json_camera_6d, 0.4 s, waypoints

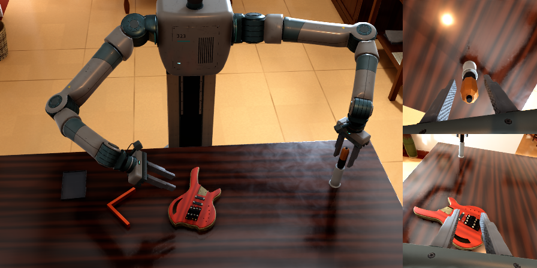R -110 174 1781, 79 39 47, 8 69 -72, 44. L 562 97 1940, -4 73 69, -58 -58 57, 60. Base. Camera 1547, 3 -72 -69
{"right": {"position": [-0.110, 0.174, 1.781], "rotation": [0.609, -0.607, -0.511, 0.084, 0.690, -0.719], "gripper": 0.044}, "left": {"position": [0.562, 0.097, 1.940], "rotation": [-0.812, 0.375, -0.448, -0.583, -0.575, 0.574], "gripper": 0.060}, "base": [0.000, 0.000, 0.000]}

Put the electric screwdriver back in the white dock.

{"right": {"position": [-0.111, 0.174, 1.781], "rotation": [0.608, -0.608, -0.511, 0.084, 0.689, -0.719], "gripper": 0.044}, "left": {"position": [0.563, 0.073, 1.917], "rotation": [-0.812, 0.377, -0.446, -0.582, -0.576, 0.574], "gripper": 0.060}, "base": [0.000, 0.000, -0.001]}
